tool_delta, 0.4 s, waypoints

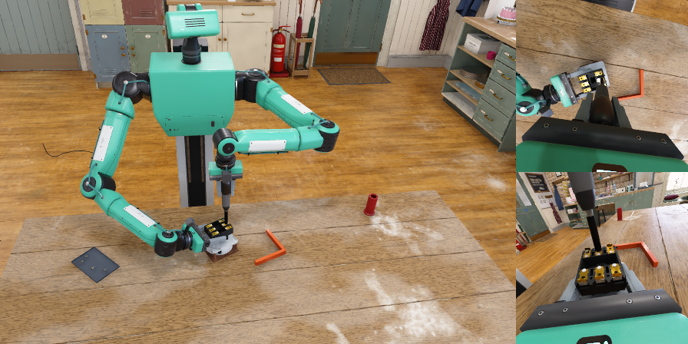R -95 1083 1114, 79 26 56, 58 0 -81, 66. L -66 909 1137, 2 100 1, 99 -2 16, 34. Base. Camera 1166, 3 58 81, 100 -5 0

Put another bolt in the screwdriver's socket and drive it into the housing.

R500500500500501500490 L500500504501499499491 B500500500
